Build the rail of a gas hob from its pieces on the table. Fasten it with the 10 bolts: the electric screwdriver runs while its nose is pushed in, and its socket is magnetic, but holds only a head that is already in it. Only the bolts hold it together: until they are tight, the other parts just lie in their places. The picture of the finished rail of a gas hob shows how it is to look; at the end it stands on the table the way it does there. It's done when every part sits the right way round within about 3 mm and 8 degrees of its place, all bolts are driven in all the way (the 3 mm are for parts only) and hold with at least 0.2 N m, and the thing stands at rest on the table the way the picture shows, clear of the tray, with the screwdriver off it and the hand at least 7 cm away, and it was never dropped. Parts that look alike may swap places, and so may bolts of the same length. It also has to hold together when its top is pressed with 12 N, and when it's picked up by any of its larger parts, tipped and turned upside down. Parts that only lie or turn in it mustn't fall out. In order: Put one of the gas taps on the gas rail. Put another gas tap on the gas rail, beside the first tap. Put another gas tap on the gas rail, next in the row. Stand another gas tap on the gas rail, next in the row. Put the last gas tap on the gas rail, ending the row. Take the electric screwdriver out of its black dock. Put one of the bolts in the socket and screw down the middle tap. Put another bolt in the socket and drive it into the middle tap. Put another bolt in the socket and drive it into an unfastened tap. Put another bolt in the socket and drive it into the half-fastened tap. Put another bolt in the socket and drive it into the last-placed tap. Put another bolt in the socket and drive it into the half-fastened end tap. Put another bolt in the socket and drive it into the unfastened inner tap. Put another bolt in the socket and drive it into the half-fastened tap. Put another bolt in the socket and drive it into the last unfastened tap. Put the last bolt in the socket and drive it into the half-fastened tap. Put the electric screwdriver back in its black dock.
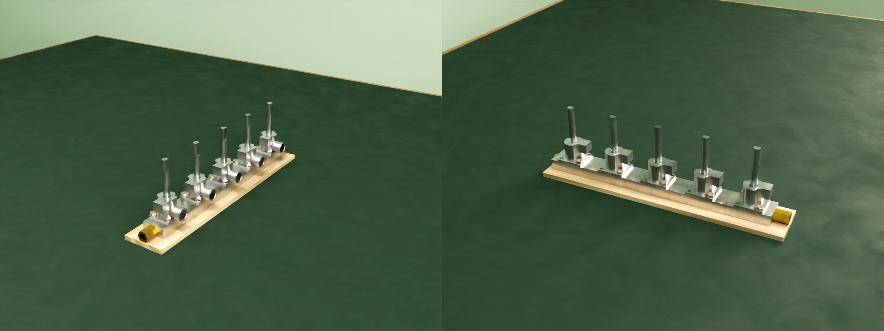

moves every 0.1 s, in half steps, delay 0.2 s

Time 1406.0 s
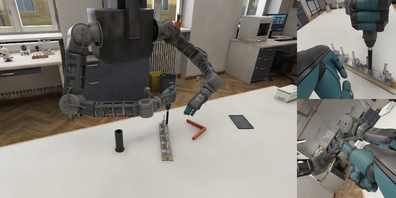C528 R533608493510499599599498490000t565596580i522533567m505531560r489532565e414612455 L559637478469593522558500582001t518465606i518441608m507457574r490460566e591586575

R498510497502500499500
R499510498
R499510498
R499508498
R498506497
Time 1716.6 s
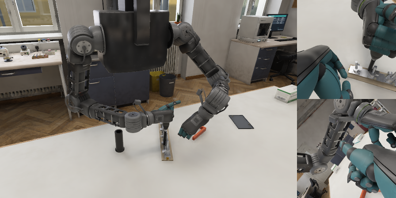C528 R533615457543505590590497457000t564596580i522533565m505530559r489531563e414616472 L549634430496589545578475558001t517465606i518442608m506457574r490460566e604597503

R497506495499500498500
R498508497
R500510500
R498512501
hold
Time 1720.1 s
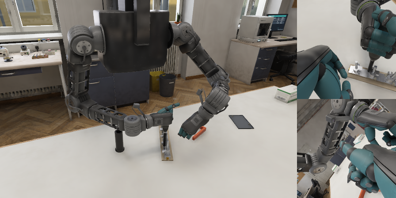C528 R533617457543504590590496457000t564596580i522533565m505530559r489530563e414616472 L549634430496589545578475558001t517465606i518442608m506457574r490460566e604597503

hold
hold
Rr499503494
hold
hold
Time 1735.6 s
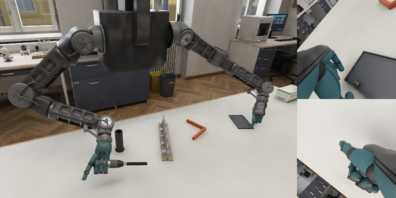C528 R461640375521483404485597480000t564596580i522533565m505530559r489530563e377589433 L665664494495600494554508584033t515486610i515420611m506457574r490460566e610578544

L482500492492532507500
L487506494496524505500
L491512496497514502500
L495516499498506501500
L494516501
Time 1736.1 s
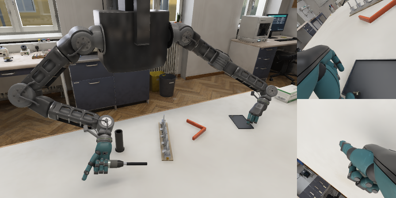C528 R461640375521483404485597480000t564596580i522533565m505530559r489530563e377589433 L660665493489599489573516567033t515486609i515420611m506457574r490460566e612581536

L491510501
L487506501
L485506502
L486506499e498494517
L487500498
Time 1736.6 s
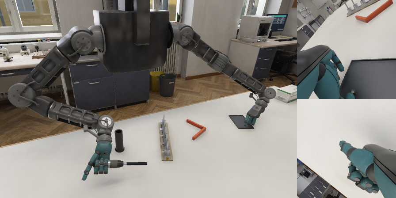C528 R461640375521483404485597480000t564596580i522533565m505530559r489530563e377589433 L657668493488599489573516567033t515486609i515420611m506457574r490460566e611582537

L493490500502500499500t501492497i501509497
L502480499503500498500t502489497i502512497
L514476496506498494500t502489498
L534480492511496487500t501490499i502512499
L543490491514496485500i501511500
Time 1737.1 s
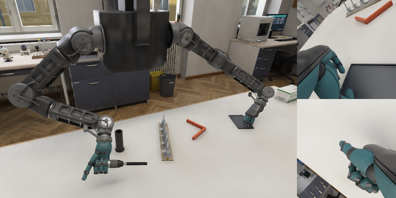C528 R461640375521483404485597480000t564596580i522533565m505530559r489530563e377589433 L657665493491599492573512568018t517477607i517430608m506457574r490460566e611578542

L535500493512498489500i500505500
L520504498507498492500t500495500i500504500
L507504500t500497500i500501500
Lt500505499i501503499m500500499r500500499
Lt500504499i500503499m500500498
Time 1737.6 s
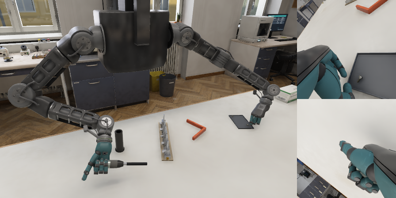C528 R461640375521483404485597480000t564596580i522533565m505530559r489530563e377589433 L665664492500600500571500570004t517467607i518440608m506457574r490460566e614576539

R502498499 Lm500500498r500499498
Li500501500m500500498
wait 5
Lr500500499
hold
hold
hold
hold
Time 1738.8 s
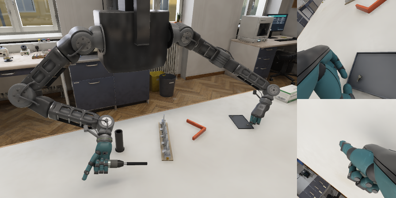C528 R461639375521483404485597480000t564596580i522533565m505530559r489530563e377590433 L665664492500600500571500570007t517471606i519442607m506457571r490459563e613577539

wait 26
L498502501500498500500t500498500i500502499
L493506504500494500500t500493498i501506497m500500499r500500499
L487512510500488500500t501488495i502511494m500500497r500500497
L485516513501482502500t501487495i502511494m500500497
L486520515500482500500t501492497i501505497m500500497r500500497
L492522509500488500500t499503503i498491504m500500503r500501506
L495522503t499503503i498491504m500500506r500501506
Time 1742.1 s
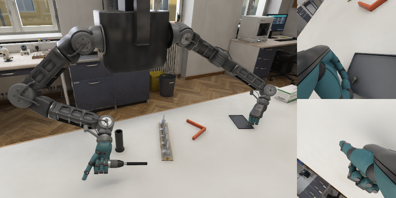C528 R461640375521483404485597480000t564596580i522533565m505530559r489530563e377590433 L662667494500600501564500577000t518462603i521450604m506457568r490459560e611577545

L498518497m500500503
L499512498t500502502m500500502
Lt500501501i499499501m500499502
L498506501500500500500
Lt500495500i500503501
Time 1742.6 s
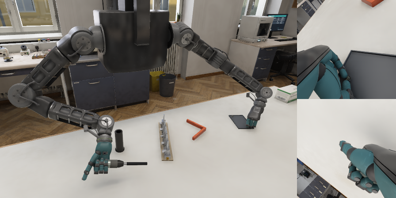C528 R461639375521483404485597480000t564596580i522533565m505530559r489530563e377590433 L661671495500600500561500579000t517464606i519442607m506457573r490460566e610579544

Lt500496500i500504501
hold
Lt500497500i500504501
Lt501498498i501502499m500500499
L499506503t502491494i502508495m500500497r500500498
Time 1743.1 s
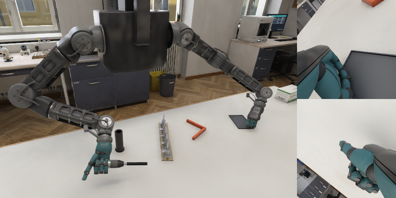C528 R461640375521483404485597480000t564596580i522533565m505530559r489530563e377590433 L661671494499600500561500579000t517461606i519445607m506456574r490460566e610579544

Lt503485489i503514490r500500497
Lt502484490m500500497
Li502515491m500500497r500500497
Lt502488494i502512493m500500497r500500497
L498500501t501492496i501509495m500500497
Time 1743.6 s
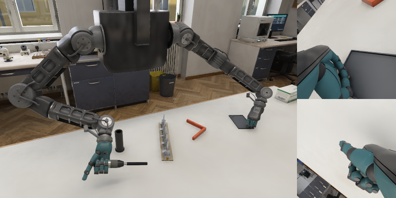C528 R461640375521483404485597480000t564596580i522533565m505530559r489530563e377590433 L661671494500600500561500579000t518459604i519446606m506456571r490460563e610579543

L498494501t501495498i501506497m500500497r500500497
L500488500t501498500i500504499m500500497
L502478499t501499500i499502499r500499498
L503470498r500498499
R500500500 L502468499m500500499
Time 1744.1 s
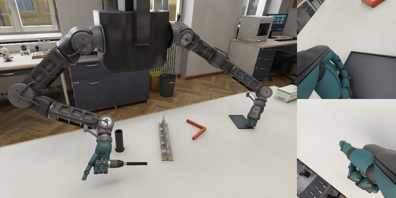C528 R461639375521483404485597480000t564596580i522533565m505530559r489530563e377590433 L661668494500600500561500579000t518460606i519446607m506456566r490460558e610577545

L500480500
L500492500t500499500
Li500501499
Lm500500501r500500501
Li500502499
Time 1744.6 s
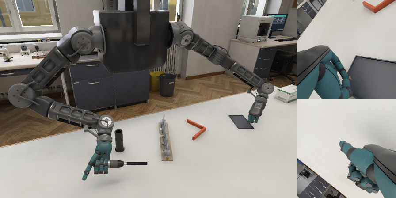C528 R461640375521483404485597480000t564596580i522533565m505530559r489530563e377590433 L661664494500600500561500579000t518460606i519446607m507456565r490458558e611574548

Lm500500502
Lr500500501
hold
Lm500500501
hold
Lr500501501
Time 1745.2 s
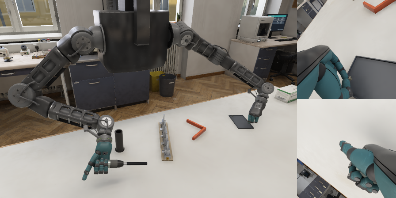C528 R461640375521483404485597480000t564596580i522533565m505530559r489530563e377590433 L661664494500600500561500579000t518460606i519446607m507456568r490459560e611574547

Lm500500501
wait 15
L494500497
L485498490500498500500t499499500e501490509
L474498483499496503500
L463496475500494504500
L448494466501492506500
L437490458502492508500
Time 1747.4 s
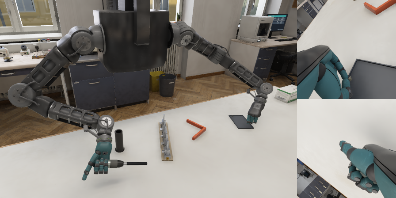C528 R461640375521483404485597480000t564596580i522533565m505530559r489530563e377589434 L657663492498600500560501580000t517460606i519446607m507456568r490459560e610573550

L427490450502490508500e494486522
L419490443501488509500
L412492440502488511500
L407498438502488511500e499496505
L408498440502488511500
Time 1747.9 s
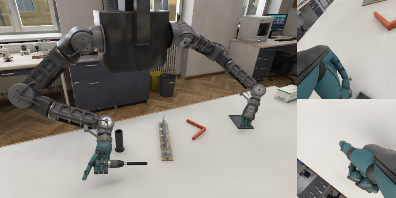C528 R461640375521483404485597480000t564596580i522533565m505530559r489530563e377590433 L635661477490600502551503586000t517460606i519446607m507456568r490459560e608570556

L410496441502488511500
L411496443502488511500e506500490
L411498443502488511500
L413498442501488509500
L415498441501488509500
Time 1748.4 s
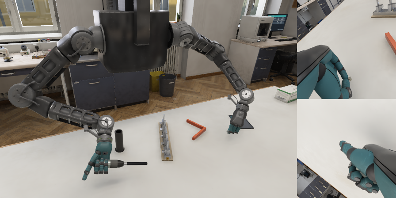C528 R461639375521483404485597479000t564596580i522533565m505530559r489530563e377589434 L610660462481598503540505591000t517460606i519446607m507456568r490459560e609569554

L412496440502488511500t501499499
R500498500502498499500 L408496437502488511500
L408494437502488511500
L408494440502488511500
L409492439502488511500
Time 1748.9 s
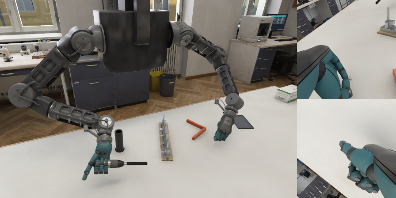C528 R461639375521483404486597480000t564596580i522533565m505530559r489530563e376589433 L589660447473596503531506595000t518460606i519446607m507456568r490459560e609577547

L411490438502488511500
L411490438503488510500
L409496439503486510500t500499500
L408494440501486509500
L409490442501488509500
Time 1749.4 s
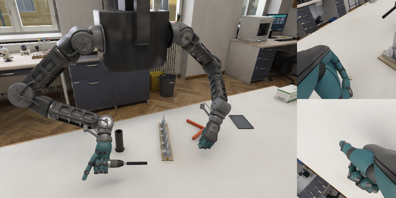C528 R461639375521483404486597480000t564596580i522533565m505530559r489530563e376589433 L564657430464593502519506598000t518460606i519446607m507456568r490459560e600594538

L412492444503488510500
L415494445503488510500
L414496443501488509500
L411496443501488509500
L415496445502488508500
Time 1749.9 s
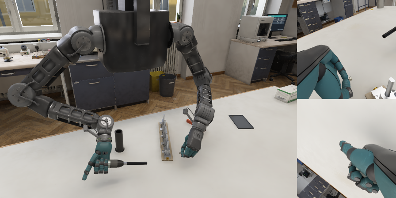C528 R461639375521483404486597480000t564596580i522533565m505530559r489530563e376589433 L537656413455589498506505600000t518460607i519447607m507456568r490459560e583610526

L423494450502490508500
L432496458501492506500
L441496465500494504500
L450496473500496504500t499498499
L463496480499496503500
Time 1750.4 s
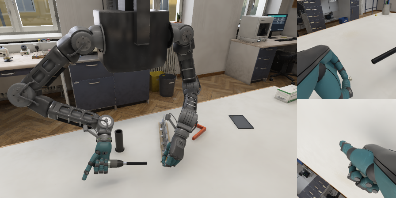C528 R461639375521483404486597480000t564596580i522533565m505530559r489530563e376589433 L517654401449586496498503600000t518460607i519447607m507456568r490459560e566617514

L478496490
L486498496t500498499
hold
hold
hold
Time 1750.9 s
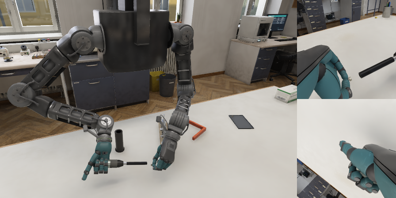C528 R461639375522483404486597480000t564596580i522533565m505530559r489530563e376589433 L511654398448585495496503600000t517460606i519446607m507456568r490459560e561618512

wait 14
Lt501498499
hold
hold
hold
hold
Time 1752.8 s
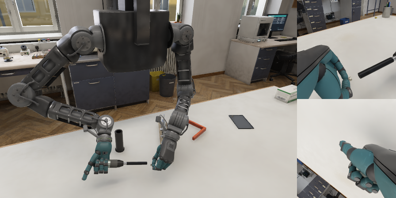C528 R461639375522483404486597480000t564596580i522533565m505530559r489530563e376589433 L511654398448585495496504600000t518460607i519446607m507456568r490459560e561618512

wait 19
L498500501
L498498504495498499500
L496496505486498496500
R500500500 L495494507480496493500
L493492508474496492500
L492492507474496492500
L494496506480496493500
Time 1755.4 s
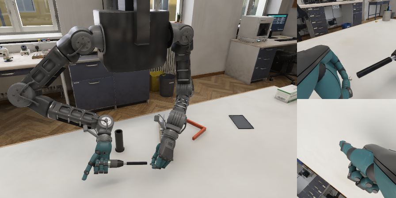C528 R461640375522483404486597480000t564596580i522533565m505530559r489530563e376589433 L510652399452586484494515599000t518460607i519446607m507456568r490459560e559618518

L494494501486496496500
L495496499i500501500
L496500498
L497502499
hold
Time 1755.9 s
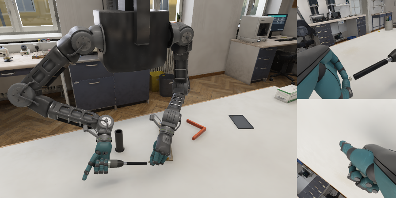C528 R461640375522483404486597480000t564596580i522533565m505530559r489530563e376589433 L508651399456585471492528596000t518460606i519446607m507456568r490459560e555618523

Lt500498499i501502499
hold
Li500502499
hold
L500502500
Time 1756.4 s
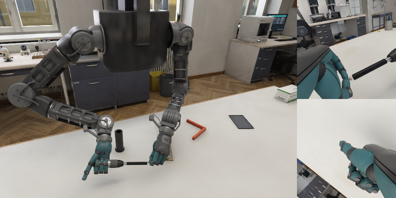C528 R461640375522483404486597480000t564596580i522533565m505530559r489530563e376589433 L508651399456585471492528596000t518460606i519446608m507456568r490459560e555618523

L500500500
hold
hold
hold
hold
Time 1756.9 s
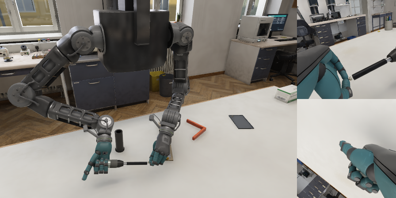C528 R461640375522483404486597480000t564596580i522533565m505530559r489530563e376589433 L508651399456585472492528596000t518460606i519446608m507456568r490459560e555618523

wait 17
Lt499498499
hold
hold
hold
Lt500498499
hold
hold
hold
Li501503498
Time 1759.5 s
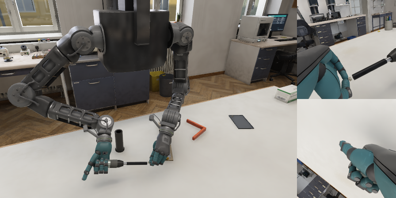C528 R461640375522483404486597480000t564596580i522533565m505530559r489530563e376589433 L508651399456585472492528596000t517460606i519446608m507456568r490459560e555618523

hold
Lt501497499i501504498
L499500498497500499500t501497498m500500499r500499499
L499502498493500500500m500500498r500499498
L497502499490500499500m500500497
L497500502489498497500t500496498
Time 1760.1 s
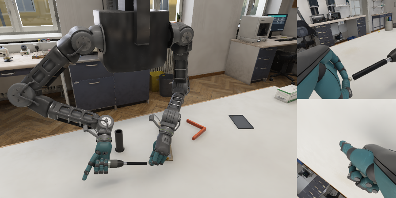C528 R461640375522483404486597480000t564596580i522533565m505530559r489530563e376589433 L508652399456584470492530595000t517460607i519447608m507456567r490458559e555618523

L494498501489498497500m500499499r500500499
L493498500
L495498499497500499500
hold
L499500498m500500499
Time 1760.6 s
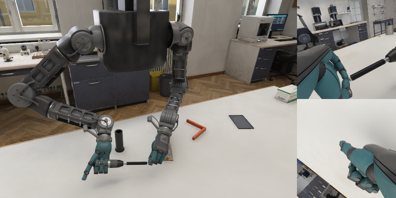C528 R461640375522483404486597480000t564596580i522533565m505530559r489530563e376589433 L507651399458583463492537593000t517460607i519447608m507455565r490458558e553618525

L498502497
L500504496t501496498
hold
L501502497501496497500
L499504498501492495500
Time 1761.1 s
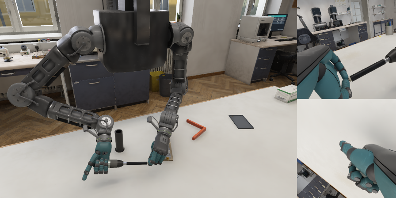C528 R461640375522483404486597480000t564596580i522533565m505530559r489530563e376589433 L507652398458583463492537592000t517460607i519447608m507455564r490458558e553618525

L496500500504486491500
L495496503505480485500e418496518
L496496505506478483500e419492517
L499496505508480486500e442492508
L501494502515490494500e489500488
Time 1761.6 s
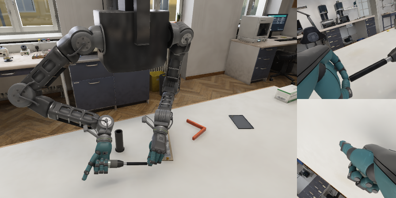C528 R461640375522483404485597480000t564596580i522533565m505530559r489530563e376589433 L507652398473588461482535592000t517460607i519447608m507455564r490458558e537617528

L501496497521500500500e530510469
L502498496522504501500e548512459
L499500498520504502500e543508463
L498500501513502502500
L498500501
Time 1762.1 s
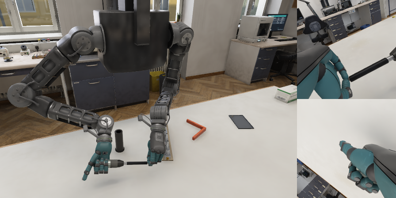C528 R461639375522483404486597480000t564596580i522533565m505530559r489530562e376589433 L507651399474594476481520596000t517460607i519447608m507455564r490458558e542619521

Lt501496498i500504497
R500498500500502500500
Lt501497498
hold
hold
